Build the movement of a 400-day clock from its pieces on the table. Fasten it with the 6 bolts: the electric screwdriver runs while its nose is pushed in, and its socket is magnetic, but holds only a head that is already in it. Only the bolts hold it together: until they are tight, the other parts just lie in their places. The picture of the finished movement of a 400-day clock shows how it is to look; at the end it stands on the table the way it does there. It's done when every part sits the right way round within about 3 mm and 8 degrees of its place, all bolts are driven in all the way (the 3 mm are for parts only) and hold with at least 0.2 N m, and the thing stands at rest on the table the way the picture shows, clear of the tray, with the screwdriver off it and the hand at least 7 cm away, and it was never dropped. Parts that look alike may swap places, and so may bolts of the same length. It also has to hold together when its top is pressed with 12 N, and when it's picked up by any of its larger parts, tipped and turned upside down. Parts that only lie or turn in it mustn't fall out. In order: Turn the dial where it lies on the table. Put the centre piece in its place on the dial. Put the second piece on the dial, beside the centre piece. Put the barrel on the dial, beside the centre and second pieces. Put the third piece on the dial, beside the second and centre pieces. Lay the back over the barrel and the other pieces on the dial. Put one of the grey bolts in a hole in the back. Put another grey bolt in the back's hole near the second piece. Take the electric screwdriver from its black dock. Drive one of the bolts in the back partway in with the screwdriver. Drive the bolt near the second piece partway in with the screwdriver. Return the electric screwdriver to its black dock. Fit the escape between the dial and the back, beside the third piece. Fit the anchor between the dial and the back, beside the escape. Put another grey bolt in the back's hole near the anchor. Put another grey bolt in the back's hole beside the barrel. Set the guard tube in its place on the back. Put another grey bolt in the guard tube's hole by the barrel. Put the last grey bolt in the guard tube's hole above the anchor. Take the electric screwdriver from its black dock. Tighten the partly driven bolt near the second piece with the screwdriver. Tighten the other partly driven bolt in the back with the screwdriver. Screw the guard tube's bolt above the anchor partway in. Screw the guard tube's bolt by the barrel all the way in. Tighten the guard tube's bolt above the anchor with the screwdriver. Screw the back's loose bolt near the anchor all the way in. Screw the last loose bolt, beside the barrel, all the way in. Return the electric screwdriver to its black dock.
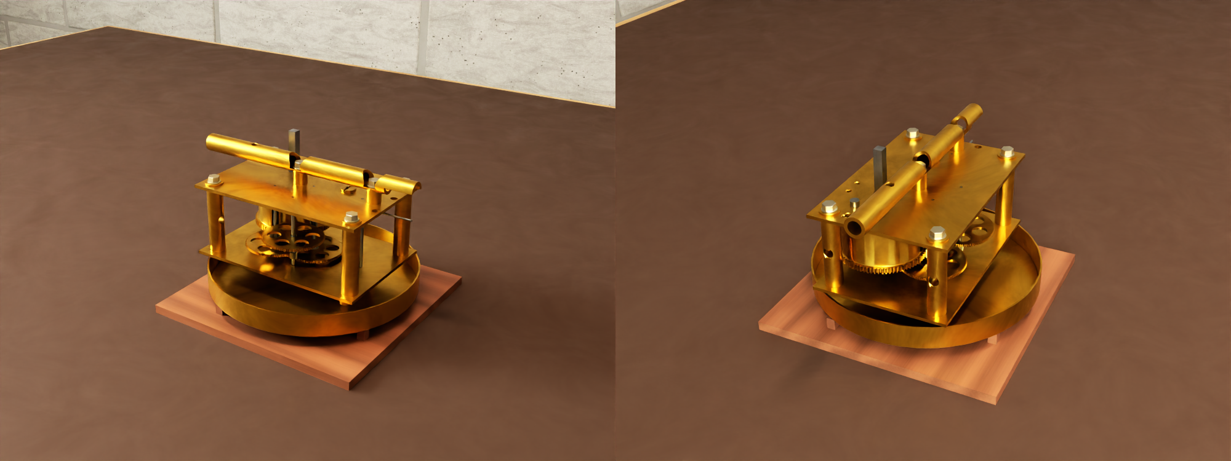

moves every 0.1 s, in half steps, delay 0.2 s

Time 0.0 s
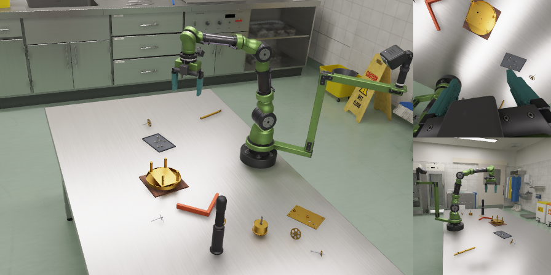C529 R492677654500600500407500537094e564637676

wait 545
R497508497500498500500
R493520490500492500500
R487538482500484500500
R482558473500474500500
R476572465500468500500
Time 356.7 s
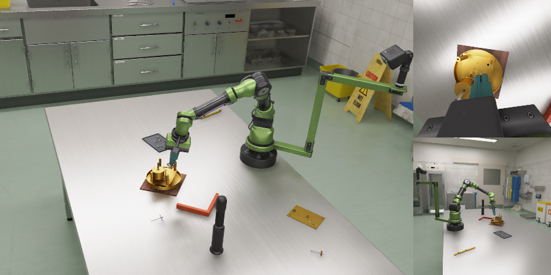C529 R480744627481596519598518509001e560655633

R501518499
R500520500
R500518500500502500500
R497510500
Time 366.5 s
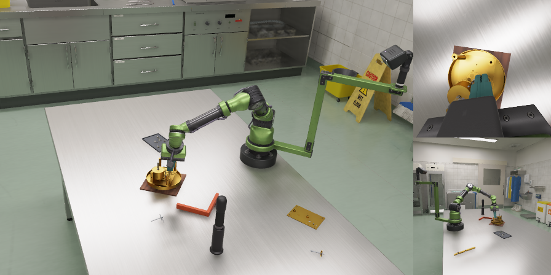C529 R478751626489593534599508510001e554666624

R496502501494500489500
R497504503492500489500
hold
hold
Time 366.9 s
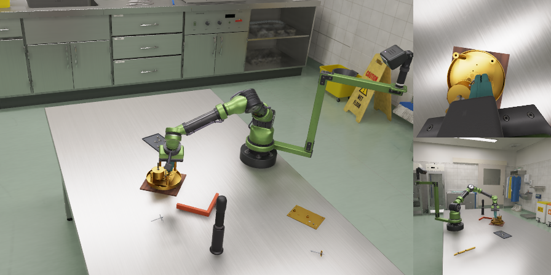C529 R478751625495593537599502511001e550668624

hold
hold
R501504501
hold
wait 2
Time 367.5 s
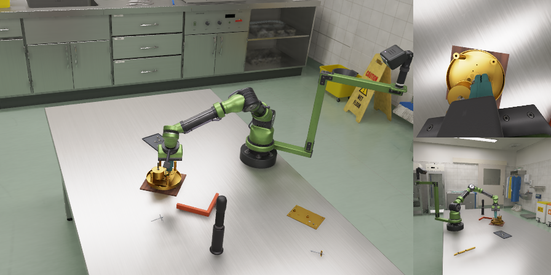C529 R478751626497594535599500511001e549668624

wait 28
R501504501501500499514
R501504501501500499507
hold
hold
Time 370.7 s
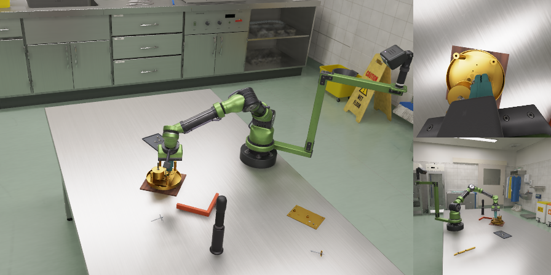C529 R478751626497594535599499511003e549668624

hold
hold
hold
hold
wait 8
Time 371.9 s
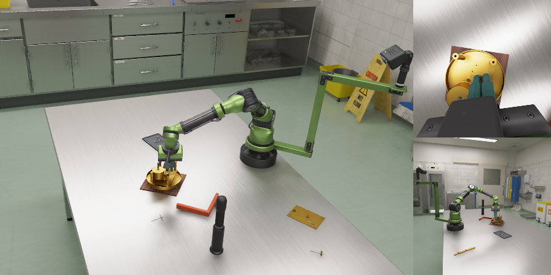C529 R478752626497593535599499511007e549668624

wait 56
R501494499
R501482496
R500470494
R501464493
R507464484499496499500
R518466468497484497500
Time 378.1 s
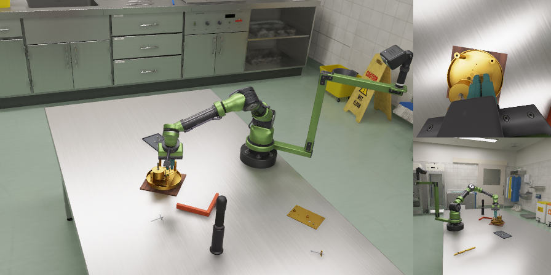C529 R478748625497594535599499511007e549667625

R534476449497468494500
R551494432496456490500
R561506425497448489500
R568508424497444489500
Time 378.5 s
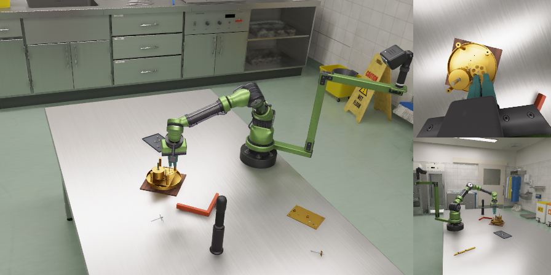C529 R482741618495594533597497523007e554663626

R570508425497444489500
R571506429497444489500
R572508434497444489500
R575506437497442489500
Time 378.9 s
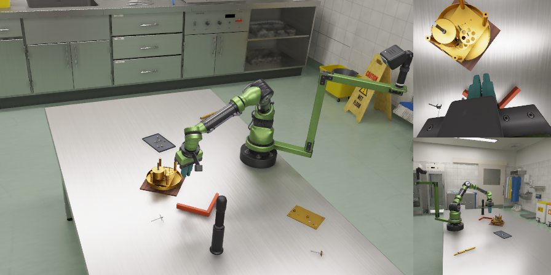C529 R496742602490596528579491560007e562660627

R577504441497442489513
R581506445497444489500
R584508451497444489500
R589510456499442490500
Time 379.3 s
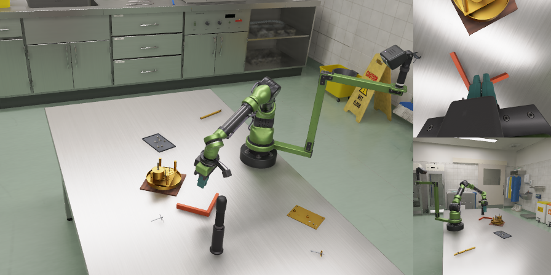C529 R513744588487597521545487588007e568657628

R592510459499442490500
R593508464499444490500
R593504466499442490500
R598504473500442492500
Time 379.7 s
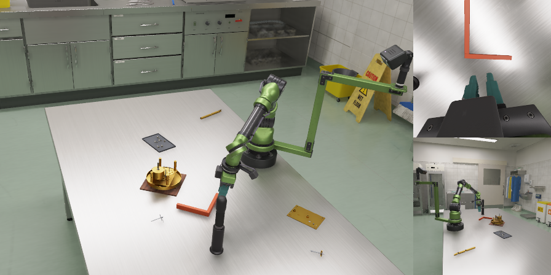C529 R532746578487598515502486599020e574655630

R600504479500442492500
R600504485500442492500
R600508490500442492500
R598510493500442492500
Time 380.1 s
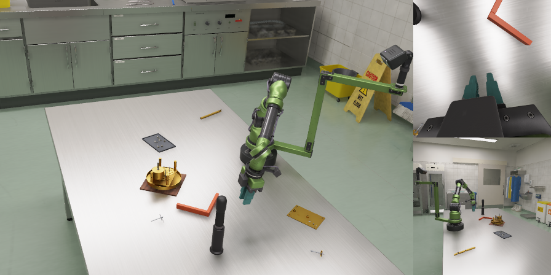C529 R554747572488599509459487590020e579652632

R595510499500442492500
R595510502500442492500
R596510506500442492500
R596510512499442493500
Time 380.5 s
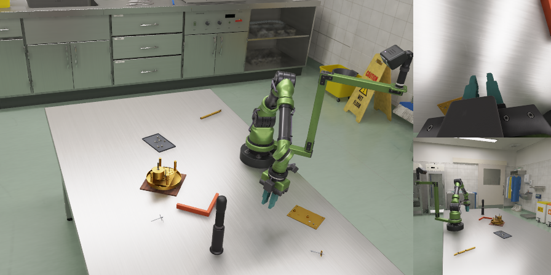C529 R575749570491600504423491564020e583651635

R598508516499442493500
R596506520500442492500
R590508523499444493500
R581516524500450494500
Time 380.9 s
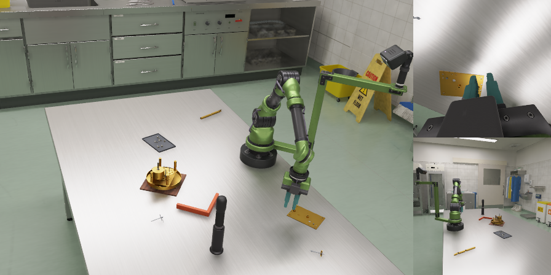C529 R596751573495600501403495524020e587650636

R562526520501462496500
R531534509500482497500
R507532501
hold
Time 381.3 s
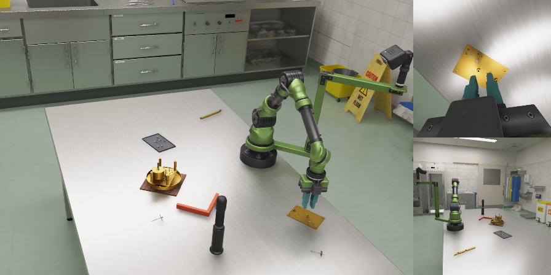C529 R614754577500600500401500487020e590651636

R499504499
R500500500500500500500
hold
R500500500
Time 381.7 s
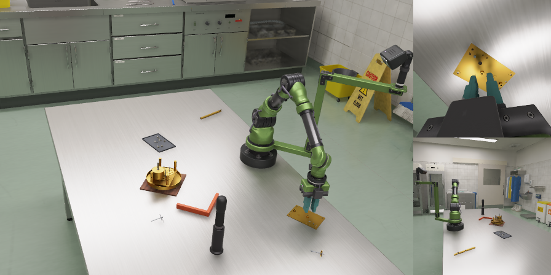C529 R615758578500600500401500485020e591653634

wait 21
R500504500
R500514500
R500526500
R500532497
R500530497
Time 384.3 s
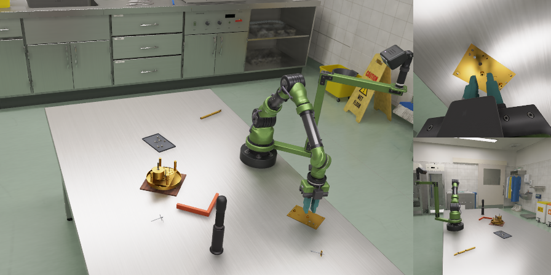C529 R615760578500600500401500485020e591653634

R500522500
R499514501
R499508501
hold
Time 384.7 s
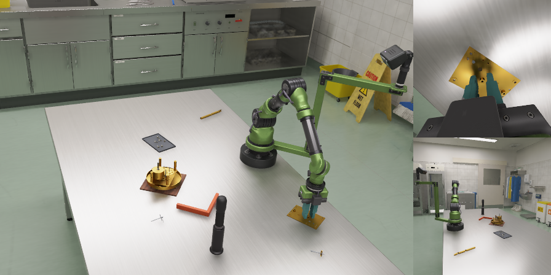C529 R615766577500600500401500485020e592656630

hold
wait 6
R500498500
hold
hold
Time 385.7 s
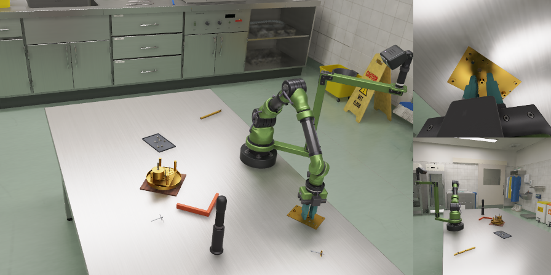C529 R615767577500600500401500485020e592656630

hold
hold
hold
hold
hold
hold
hold
R501500501
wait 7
R500500500500500500493
hold
R500500500500500500493
hold
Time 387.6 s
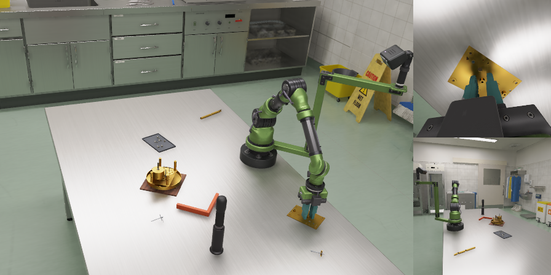C529 R615767578500600500401500485020e592656630

R500500500500500500495
hold
hold
hold
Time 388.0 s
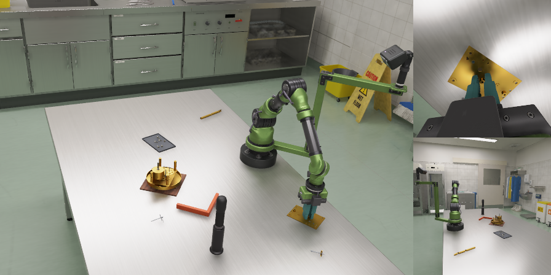C529 R615767578500600500401500485013e592656630

R500500500500500500497
R500500500500500500497
R500500500500500500497
R500500500500500500497
R500500500500500500497
R500500500500500500497
R500500500500500500497
R500500500500500500497
R500500500500500500497
R500500500500500500497
R500500500500500500497
R500500500500500500497
R500500500500500500497
R500500500500500500497
R500498500500500500497
R500494500500500500497
R500488500500500500497
R500478500500500500497
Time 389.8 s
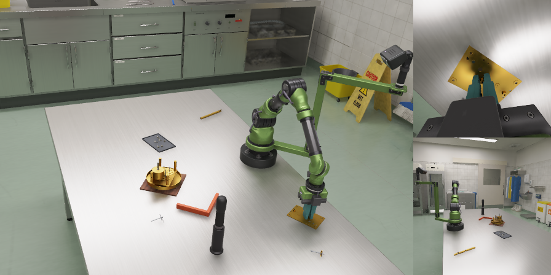C529 R615766578500600500401500485009e592656630

R500470500500500500497
R500472500500500500497
R501480499500500500497
R500488500
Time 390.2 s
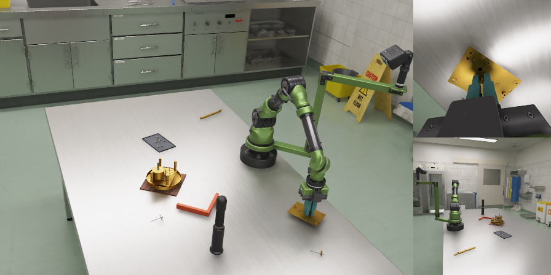C529 R615762578500600500401500485009e592654632

R500494500
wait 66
R497498500
R486496500500502500500
R469492500500508500500
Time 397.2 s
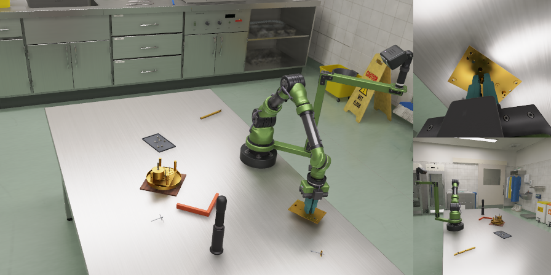C529 R615760578500600500401500485009e591653634

R443488497500514500497
R422484498500518500497
R412480500500520500497
R411480501500520500497
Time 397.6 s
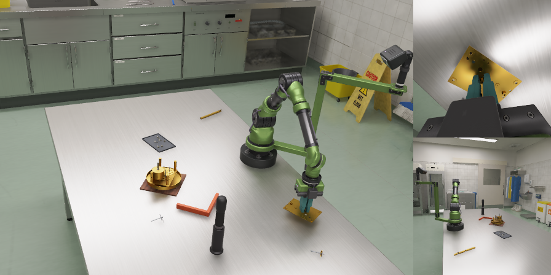C529 R608758577500600500400500491009e588652635

R408480504501520501497
R405478507501520501497
R405478510500522500497
R405478510500522500500
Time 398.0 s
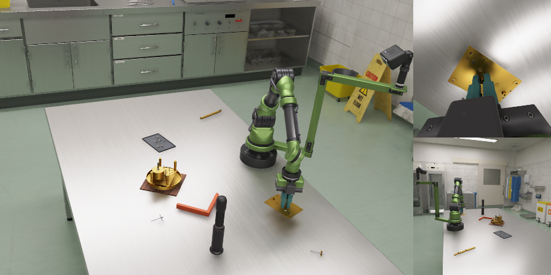C529 R588754578500600500400500506009e581648639

R405480512500520500500
R407478514500520500500
R409480517501520501500
R408482518501520501500
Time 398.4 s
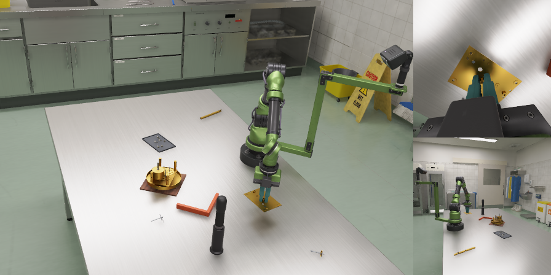C529 R567750580500600499402501522009e574646643

R409482522500520500500
R409480525500522500500
R411480527500520500500
R411480529500520500500
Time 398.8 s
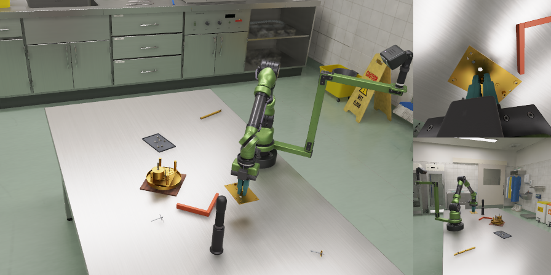C529 R547746584500600500407501536009e569645645

R411478532500520500500
R414478535501520501500
R414482535501520501500
R416484535500520500500
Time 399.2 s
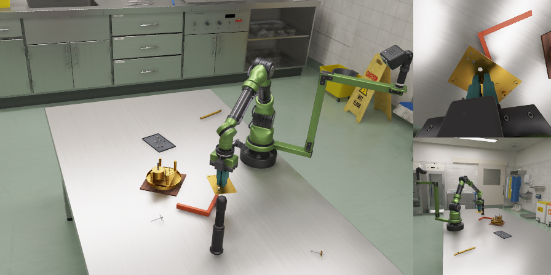C529 R528741591501600500414501550009e563645648

R415482539500520500500
R415480542500520500500
R415478545500520500500
R418480548501520501500
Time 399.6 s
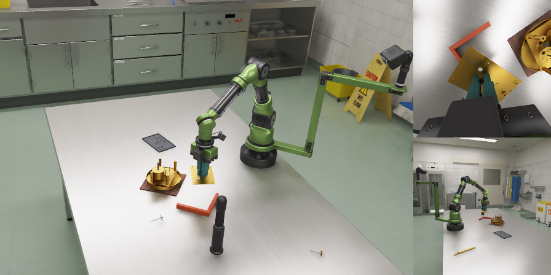C529 R509737599501600500422501563009e558645649

R422480549501520501500
R423482548500520500500
R422482549499522501500
R423488551499520501500
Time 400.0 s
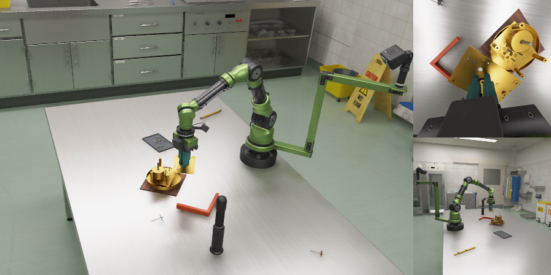C529 R491733609501600500433500574009e551647649

R438506545500516500500
R457524531500510500500
R479532515501506501500
R492532503
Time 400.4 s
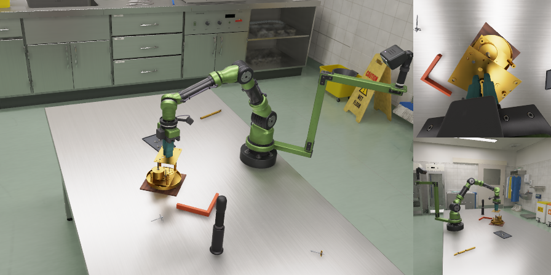C529 R475731620501600499444501583009e543651650

R500520497
R501506499500500500497
hold
hold
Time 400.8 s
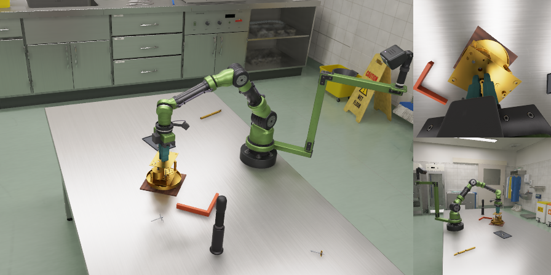C529 R472738621500600500447500585009e540653649

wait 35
R499498499
hold
R499500499
hold
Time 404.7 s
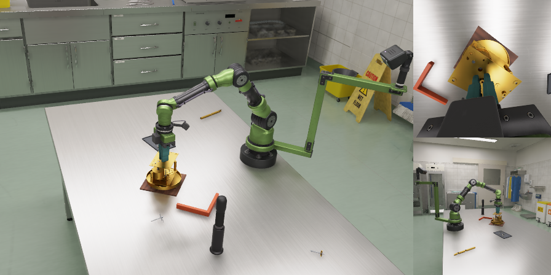C529 R472738621500600500447500585009e540653649

hold
hold
hold
hold
hold
R500498500
hold
R499498501
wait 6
R500502500
R499506501
R500510503
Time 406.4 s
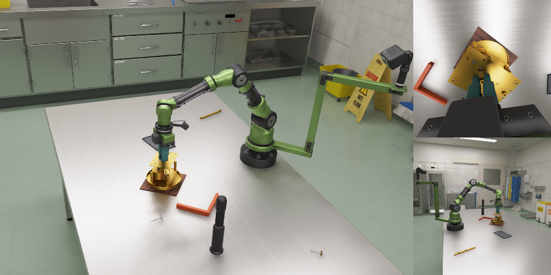C529 R472738621500600500447500585009e539654649

R501510501
R501510501
R500510500
R500510500
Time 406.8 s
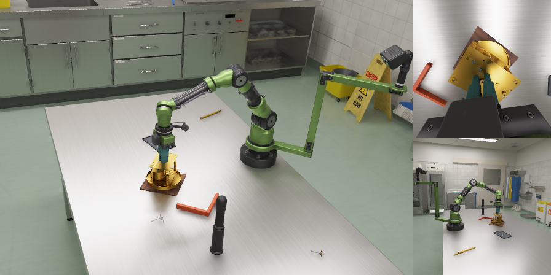C529 R472740621500600500447500585009e539654649

R501510499
R501510499
R501510499
R500508500
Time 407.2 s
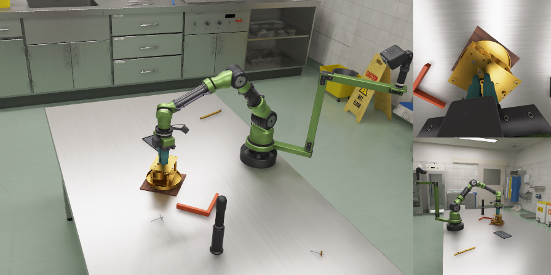C529 R472742621500600500447500585009e538655648

R500508500
R500508500
hold
hold
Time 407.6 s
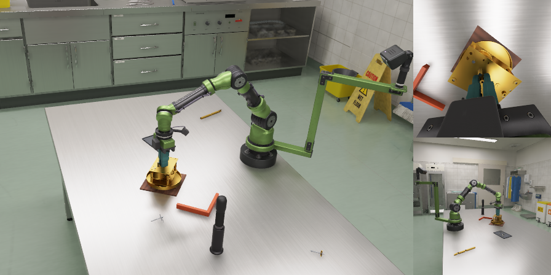C529 R472744621500600500447500585009e538655648

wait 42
R501500501
hold
hold
R500498500
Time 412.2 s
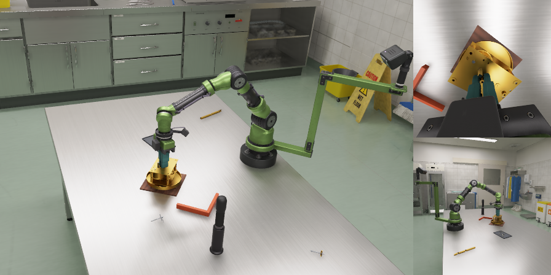C529 R472745621500600500447500585009e538655647

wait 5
R499498499
R497498497
hold
hold
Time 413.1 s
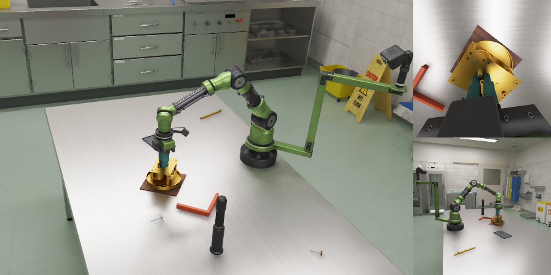C529 R472745621500600500447500585009e538655647

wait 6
R499500501
hold
R499498501
hold
